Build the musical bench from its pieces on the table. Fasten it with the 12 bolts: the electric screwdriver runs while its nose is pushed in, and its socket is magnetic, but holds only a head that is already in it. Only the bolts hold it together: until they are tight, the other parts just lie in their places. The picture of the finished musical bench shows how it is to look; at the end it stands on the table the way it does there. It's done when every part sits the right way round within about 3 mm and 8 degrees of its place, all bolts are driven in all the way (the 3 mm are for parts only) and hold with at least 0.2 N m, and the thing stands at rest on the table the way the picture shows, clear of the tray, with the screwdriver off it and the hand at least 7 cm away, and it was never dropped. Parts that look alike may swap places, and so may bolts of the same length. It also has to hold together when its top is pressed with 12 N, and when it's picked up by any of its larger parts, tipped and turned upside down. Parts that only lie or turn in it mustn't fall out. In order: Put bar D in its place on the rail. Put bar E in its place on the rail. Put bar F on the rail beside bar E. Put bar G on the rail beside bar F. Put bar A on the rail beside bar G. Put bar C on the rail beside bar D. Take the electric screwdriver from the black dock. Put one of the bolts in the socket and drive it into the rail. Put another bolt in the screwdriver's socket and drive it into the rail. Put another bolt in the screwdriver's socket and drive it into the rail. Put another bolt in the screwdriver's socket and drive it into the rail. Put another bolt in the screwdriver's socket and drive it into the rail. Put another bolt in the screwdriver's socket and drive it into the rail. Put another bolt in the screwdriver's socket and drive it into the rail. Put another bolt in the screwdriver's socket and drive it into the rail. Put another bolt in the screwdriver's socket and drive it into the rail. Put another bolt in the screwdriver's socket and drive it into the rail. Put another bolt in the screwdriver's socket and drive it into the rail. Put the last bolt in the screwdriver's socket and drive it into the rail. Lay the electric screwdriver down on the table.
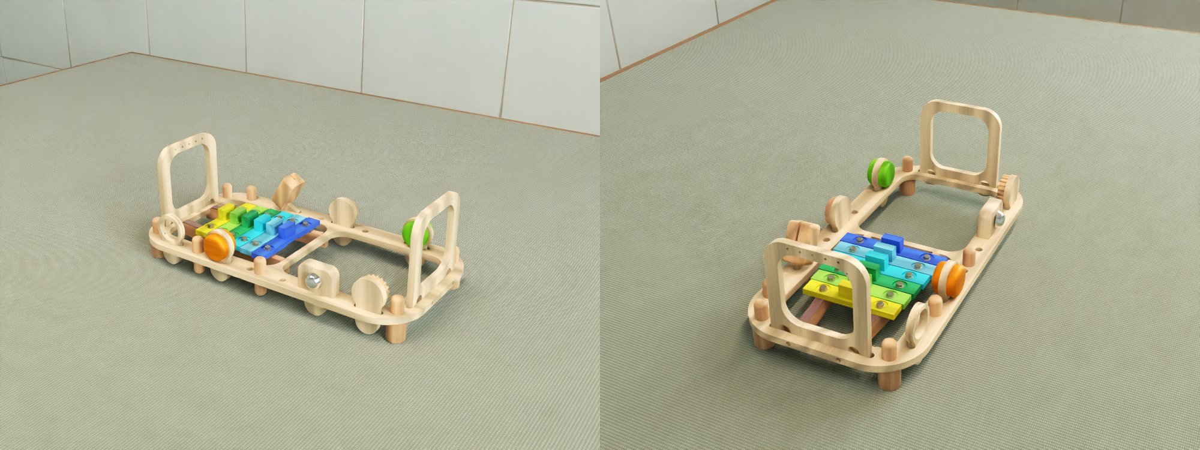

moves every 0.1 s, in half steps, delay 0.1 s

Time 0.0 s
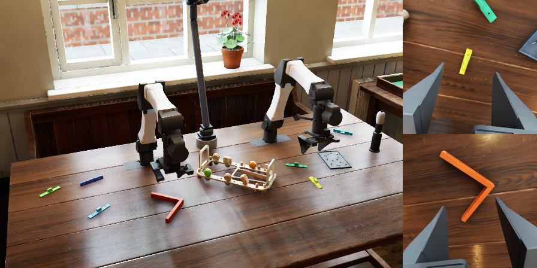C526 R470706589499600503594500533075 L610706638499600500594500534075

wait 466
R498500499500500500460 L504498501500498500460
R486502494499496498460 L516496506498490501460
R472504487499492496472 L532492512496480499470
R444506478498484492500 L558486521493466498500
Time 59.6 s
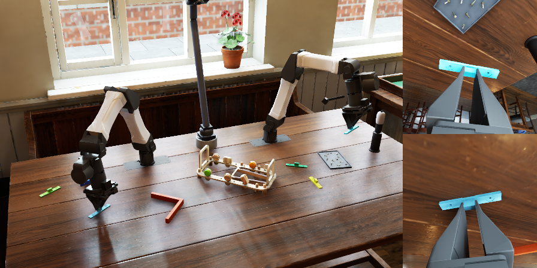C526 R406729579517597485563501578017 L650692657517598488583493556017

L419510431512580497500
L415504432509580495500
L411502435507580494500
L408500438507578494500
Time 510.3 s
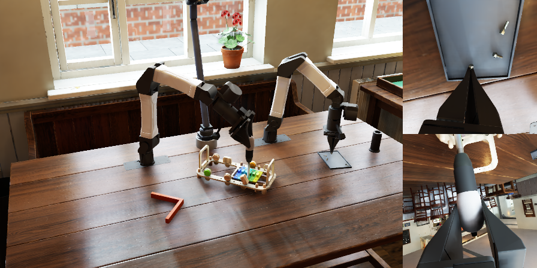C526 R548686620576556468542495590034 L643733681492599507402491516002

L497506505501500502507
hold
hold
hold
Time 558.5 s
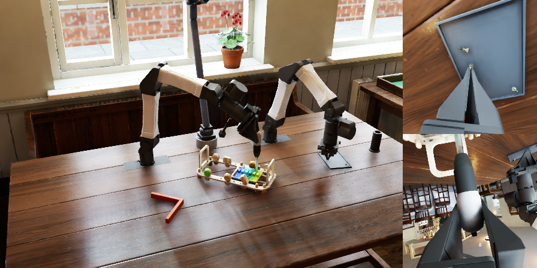C526 R556685630583552478531490594034 L637731668495599510592508463002

R466504476515502479500 L499490498498498501500
R464502477514502477500 L494478500498490501500
R464502475514500477500 L484468500499480504500
R464502475514500475500 L472460506500464508500
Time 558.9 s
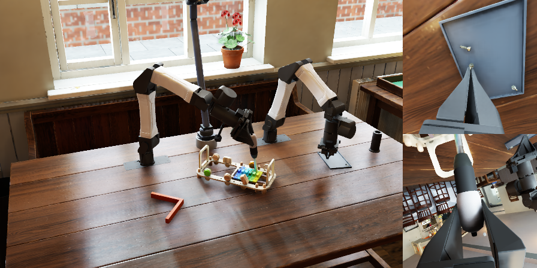C526 R550686626589541483529475592034 L636729668494599509594509467002

R464500475514500475500 L458458505501450512500
R464502477511500474500 L445462505504438515500
R467498478510500475500 L436470501507430519500
R470488481507498473500 L432482500510426522500
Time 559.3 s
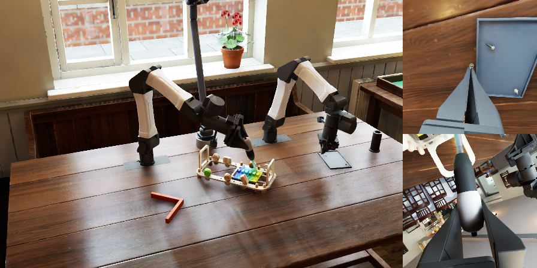C526 R545688623595530487523464590034 L627723668482598508598518500002

R477476484503498474500 L429492499513426523500
R488460487498498478500 L432496496515426523500
R497446490493498481500 L434496493519428524500
R500438492 L437494490522428525500
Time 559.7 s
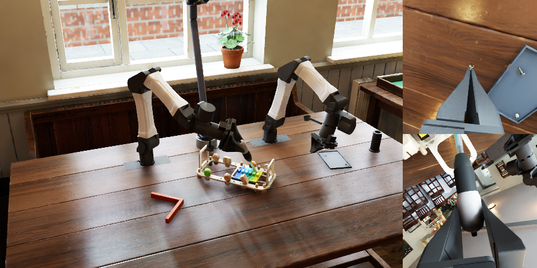C526 R541687621597523489520458589034 L615721668467594504585529543002

R500434494491498484500 L442492485524430527500
R507420496491500484500 L446490484526430526500
R521404500495502481500 L449488481528430525500
R541398505500508477500 L452486478530432527500
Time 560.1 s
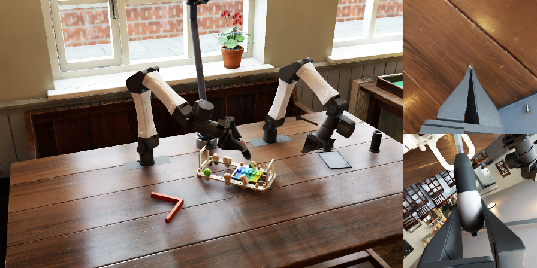C526 R541684621597523488521457588034 L606719664452588499555531578002

R565400517505512472500 L455486473533432528500
R587408536514516467500 L459486472533434528500
R598416547519518464500 L461484473535436528500
R596420554521518463500 L465484472537436529500
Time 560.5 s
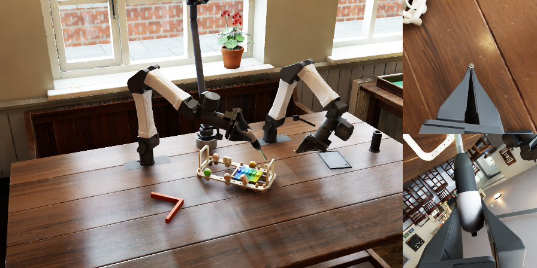C526 R553676626597516480525446580034 L599717659440580493515520597002

R588422554520516461500 L471484469540438531500
R571426547515512463500 L476482467540440532500
R556430536509508466500 L483480467538444531500
R538434525504504470500 L484478471535452528500
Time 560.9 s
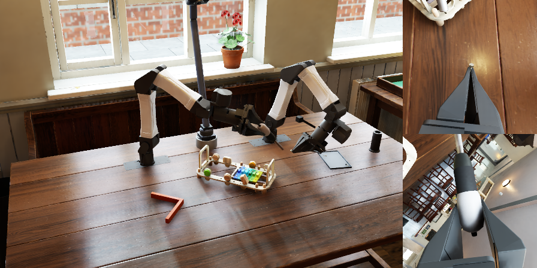C526 R565675634596511473527434570034 L594714654431571486478498598002

R525436514 L480476474527462522500
R516436506 L481476478518474514500
L481476484510486507500
L485480490
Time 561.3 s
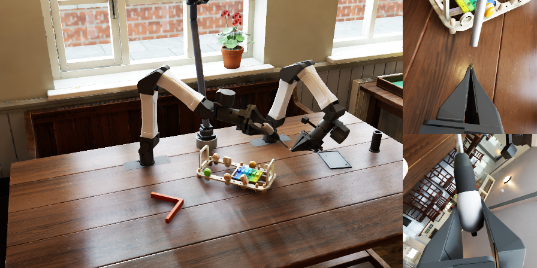C526 R567675636596510473526433569034 L592710649427566482462483591002

L490486493
hold
hold
hold
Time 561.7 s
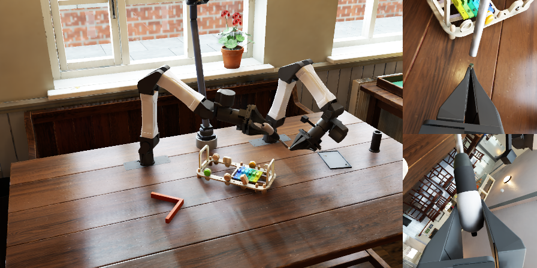C526 R567675636596509473526433569034 L590709649427566483462481591002

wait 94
L496492495
L496488493498498501500
L494486493
L494486493
hold
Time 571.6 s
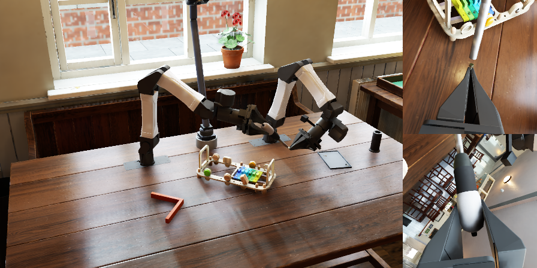C526 R567675636596509473526433569034 L590708648427566482461482590002

L495492495
R507436502 L495492497
R507436502496500478500 L495492497
R507438502 L497492497
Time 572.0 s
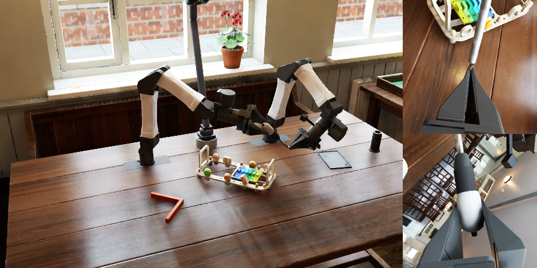C526 R567675636596509473526433569034 L589707648427566482461482590002

R507442502497500480500 L497492497
R505444505 L495492497499498502500
R506444507497498482500 L493490496
R507448509 L491492496
R507450510 L489492497497500505500
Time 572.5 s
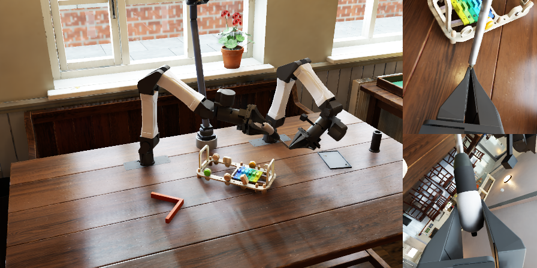C526 R567675636596509472526433569034 L589707647427566482461482590002

R508450512498496484500
R506450513500496484500 L489490497
R506450513 L488490495498498507500
L488490495497498503500
R506452513504500486500 L489490499498494492500
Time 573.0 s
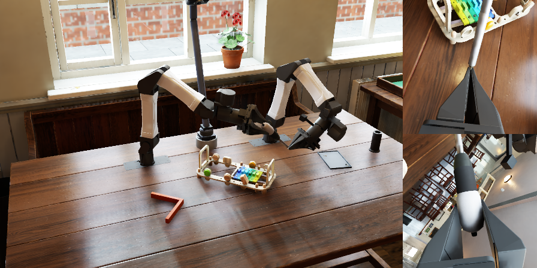C526 R567675636596509472527433569034 L589708647427566481461482590002

R505452511512506490500 L490492501497490480500
R509452510519512493500 L492492500494484471500
R511452509521514494500 L494492500490480470500
R513456509524516496500 L495490497483476478500
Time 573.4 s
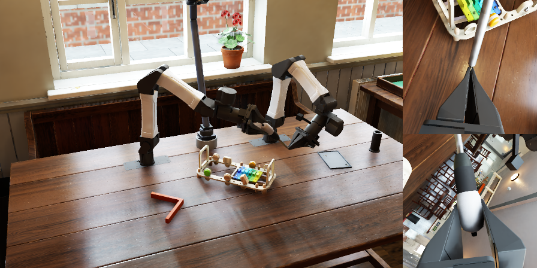C526 R567675636593515466534429562034 L588709648440576477453490588002

R515460510524518497500 L495492495477474486500
R515462510524518497500 L492494494475476490500
R515464510524518497500 L490496494475478490500
R517464510524518497500 L492494494475478490500
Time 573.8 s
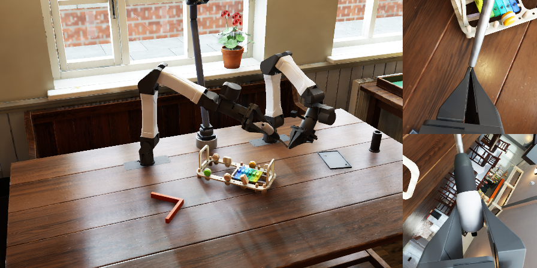C526 R567676635586527457547425546034 L589710647455580461441506580002

R517462510524518497500 L494492493475478490500
R517462510526520497500 L495490491473478491500
R517464510524518496500 L495490491475480492500
R517468508515510494500 L493486491480488495500
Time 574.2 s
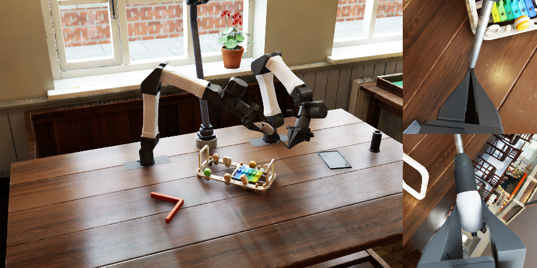C526 R567676635577540450558424528034 L589711647468578445431521569002

R515466508507504490500 L493484496489494499500
R516460506502502485500 L495488497
R515456502500502484500 L498498499498500501500
R515452500499502482500 L501506502501500502500
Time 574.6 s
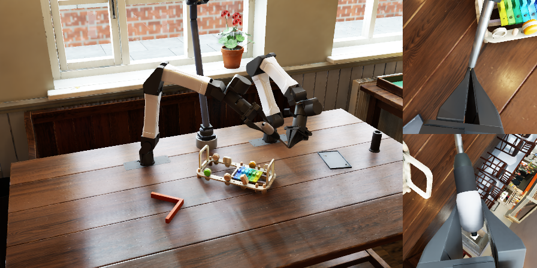C526 R567676635574543448560424522034 L590711647474576441428525565002

R516450500 L504514505
R516448500 L504516505501500502500
L506516507
hold
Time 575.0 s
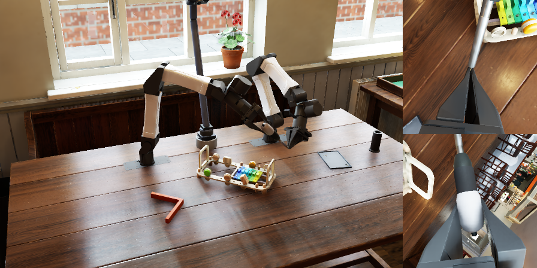C526 R567677635573544448561424522034 L590712647472575441428525565002

hold
L507510504504496499500
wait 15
R514442498 L505510503504498499514
R515446500499500480500 L501506502502500499508
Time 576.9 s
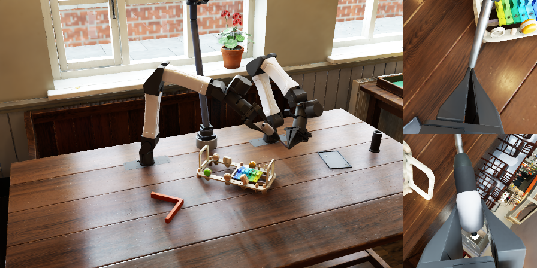C526 R567677635573544448561424522034 L590712647472575440428524565006

R515448502 L498504501500502500497
L498504501
L501500502
L505494505500498500497
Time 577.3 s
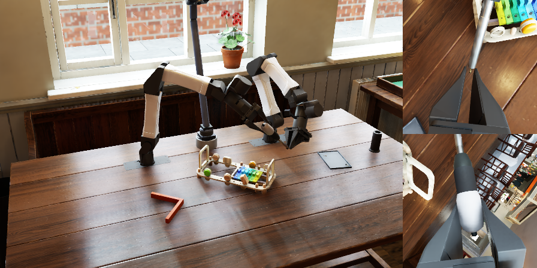C526 R567677635574544449561424522034 L589712647471575440428524565013

L507486509499500498500
L514478515
R512442497 L524476518498506494500
R506434490 L537482521503514489500
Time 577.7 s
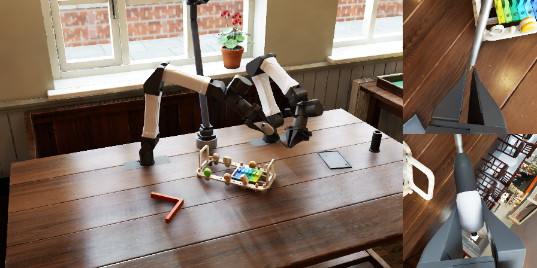C526 R567677635573544449561424522034 L591710649472575441428525565009

R503430487493498483500 L550488515506526478500
R502428479489492491500 L564490505508538469500
R505426472481486499500 L572496497510548460500
R507424465473478507500 L580502490512556455500
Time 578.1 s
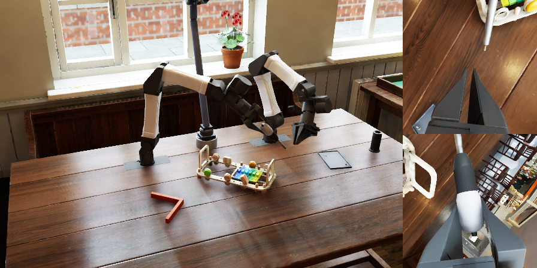C526 R566677634573546450564427525034 L598708651473580447440529575009

R510432462467470515500 L585510491514560455500
R508442462463462523500 L594516495517564456500
R506450461462458527500 L597520498518566462500
R501454460462454529500 L599524499519568464500
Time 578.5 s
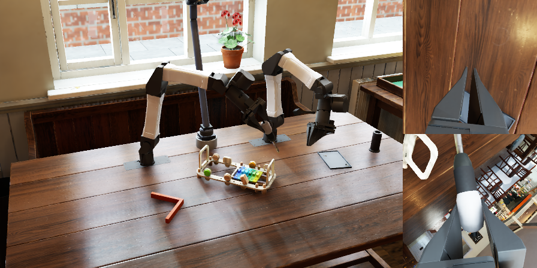C526 R564673628572553456569448551034 L614709650479591464484533593009

R498458457462452527500 L600528501520570467500
R494462456461450525500 L601530505521570471500
R493468458465452522500 L601532505520572476500
R494478462469458517500 L602536503521572480500
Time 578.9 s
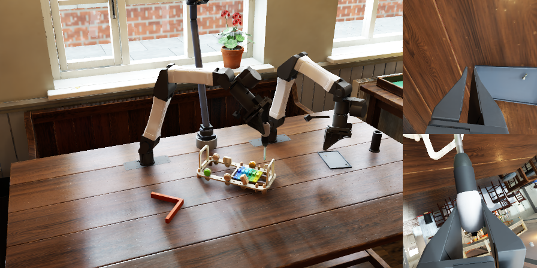C526 R562673621570564466559477578034 L630713651486598484529520594009

R496486470474466509500 L599540506522572483500
R499496475480476501500 L596542511523570487500
R505498480486484496500 L582544512521562492500
R508506483 L565544509515548494500
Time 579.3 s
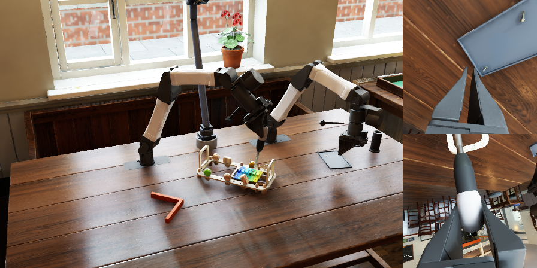C526 R559675617568567472545492589034 L645718653491600500563506577009

R507500488 L545542504509532495500
R507486490 L526538503506518498500
R510472491492500488500 L515528500504508499500
L508516500
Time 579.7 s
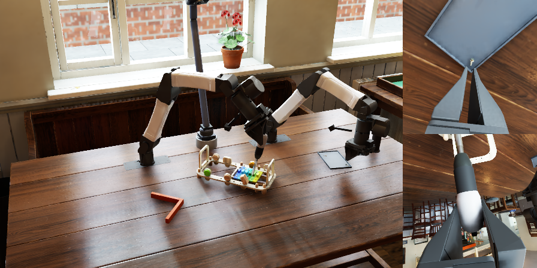C526 R559682616567570474542494591034 L654725654494599509580499560009

hold
hold
hold
hold
hold
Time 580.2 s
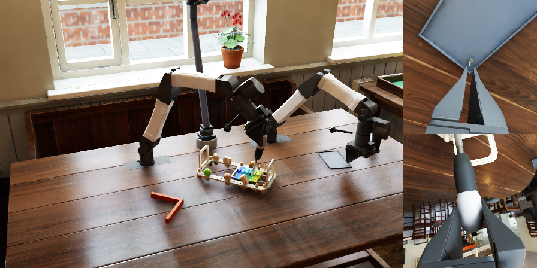C526 R559682616566570474542494591034 L654726654495599509580499560009

hold
hold
hold
hold
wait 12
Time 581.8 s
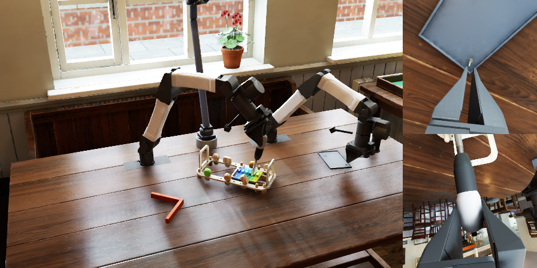C526 R559682616566570474542494591034 L654726654495599509580499560009

hold
hold
hold
hold
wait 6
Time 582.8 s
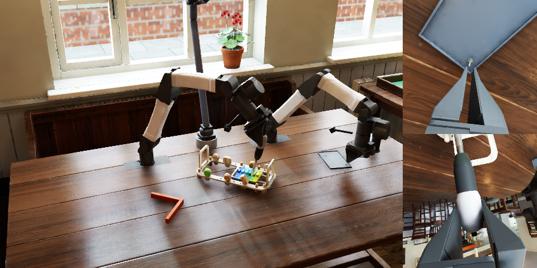C526 R559682616566570474542494591034 L654726654495599509580499560009

hold
hold
hold
hold
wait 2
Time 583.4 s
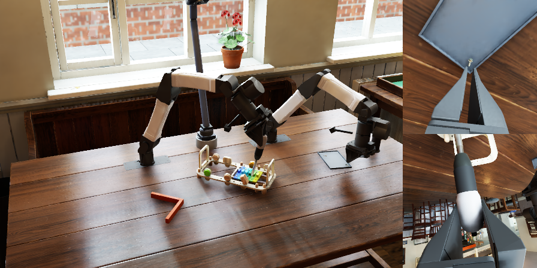C526 R559682616566570474542494591034 L654726654495599509580499560009

R512458490 L501504502500500500497
R510460491 L499506498500502500500
R510462491 L499506496500504500500
R508468492 L499506498500506500497
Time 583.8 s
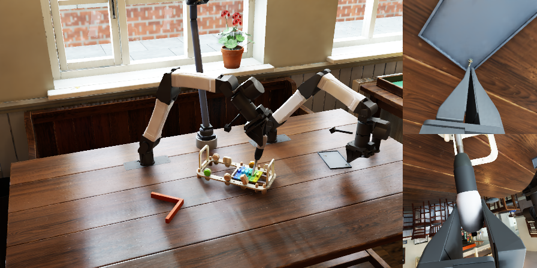C526 R559682616567569473542494591034 L654726653495599509580499560003

R509470493 L499510498
L498516499502506501500
R512466492 L498518499
R512466492 L498520499
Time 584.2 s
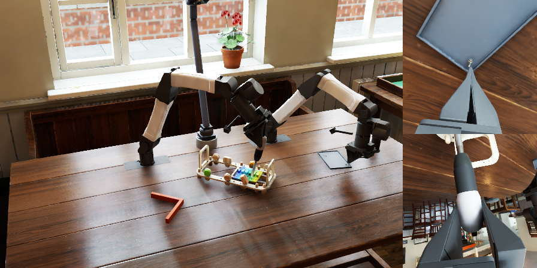C526 R558683616567570473542494591034 L654727653495599509581499558000

R512466492 L498518501
L497510503500500500500
R512464490 L493506504
R512464492 L487502506499502498500
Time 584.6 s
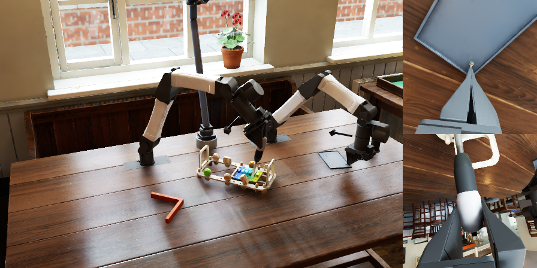C526 R559684616567569473542494591034 L654730653495599509582499558000

L484500511
R510464493 L483500513500500500500
R510466493 L486496510
L490488507
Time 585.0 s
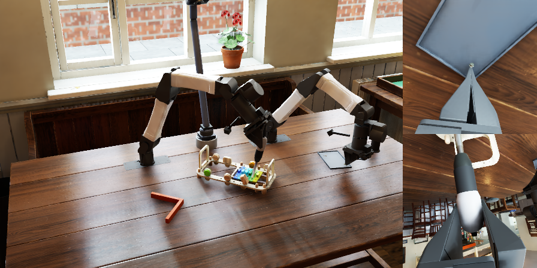C526 R559684616567569473542494591034 L652730655496600508582498557000

L495480505500500500514
L497476503500500500510
L496476499
hold
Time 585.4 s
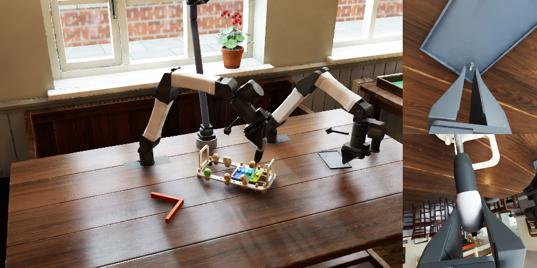C526 R559685616567569473542494591034 L651727656495599509582498557010

hold
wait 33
L503494497
R510462497491500484500 L504502499
R507462502491500482500 L504510499500498500500
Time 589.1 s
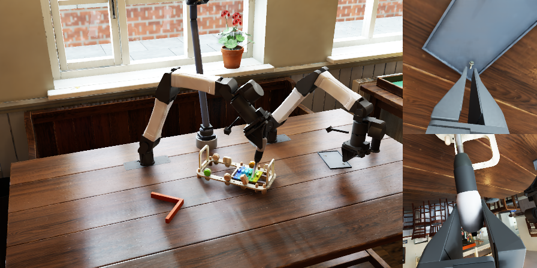C526 R559685616567569473542494591034 L651727656495599509582498558010

R499462502490502480500 L503518497
R495462504489502476500 L501524498501498502500
R489464505489502476500 L502526499
R487468506489500476500 L501524502
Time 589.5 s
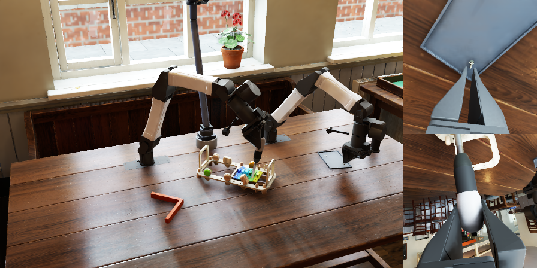C526 R557685617570565471542494590034 L652729655496600509581499558010

R485474506490500478500 L499518502
R484480509490500480500 L498514501
R482492509492502486500 L499514502
R479508508496502495500 L501512504
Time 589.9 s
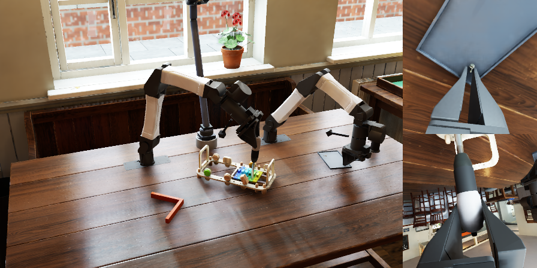C526 R553685618575558469542494591034 L652731655495600509582499558010

R475530507502502506500 L498512501
R470552512507500517500 L498512501501498502497
R461574517509500526500
R448596521514500536500
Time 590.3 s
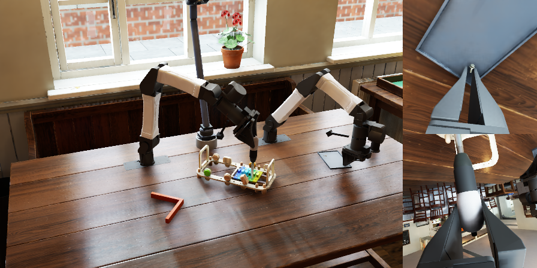C526 R552685619577556468542494590034 L652731655495600509581499558004

R435612520516502543500
R426624527520500548500 L498512501501500502497
R423630528520500550500
R421630528521500552500
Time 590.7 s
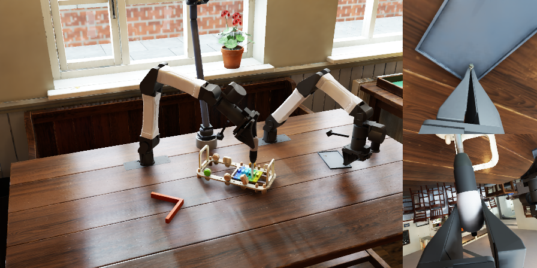C526 R552686619576556468542495591034 L652731655496600509582499558002

R421630528
R421630530
R421632530 L498512501501498502507
R423634528
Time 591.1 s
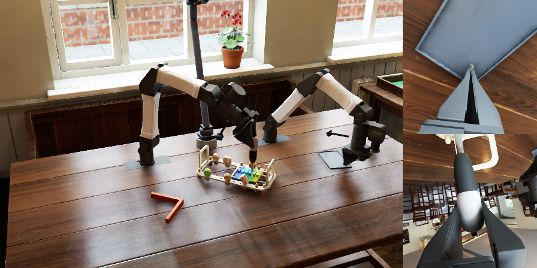C526 R551686619577556468542495591034 L652731655496600509581498558002

hold
hold
R423632530
hold
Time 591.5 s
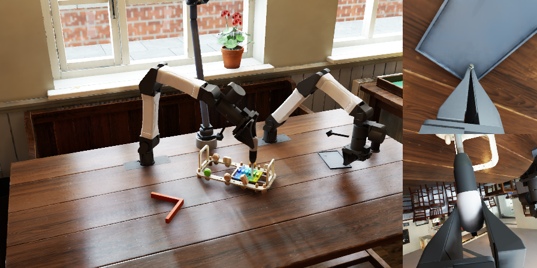C526 R551687619577556468542495591034 L652731655496600509581498558002

hold
R421632528
hold
R421632530
